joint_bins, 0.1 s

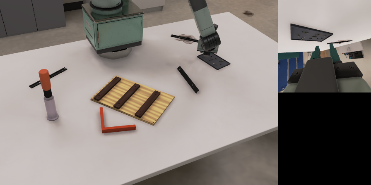R joints -35 67 1 86 54 60 32, 297 387 72, -59 45 -67, -60 -80 0, 34. Camera 1382 -508 884, -70 34 -63, 42 91 2

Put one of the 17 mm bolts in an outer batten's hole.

132 130 138 136 147 115 121 92
